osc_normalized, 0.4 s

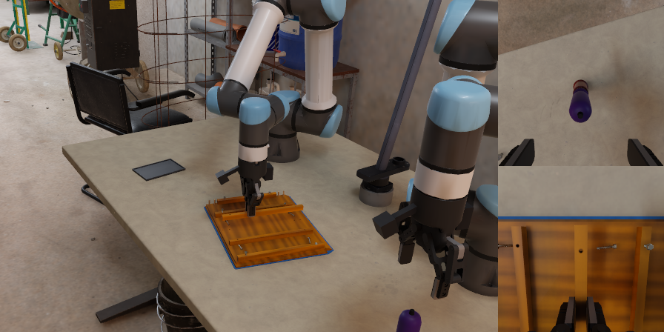R 435 -47 832, 0 0 -100, -26 -97 0, 10. L 542 577 1054, 0 0 -100, -27 -96 0, 84. Camera 1157 989 1547, -51 -75 -43, -83 55 4

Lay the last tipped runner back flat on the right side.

[0.002, 0.001, -0.166, 0.000, 0.000, 0.000, 0.99, 0.000, 0.000, 0.000, 0.000, 0.000, 0.000, -0.98]
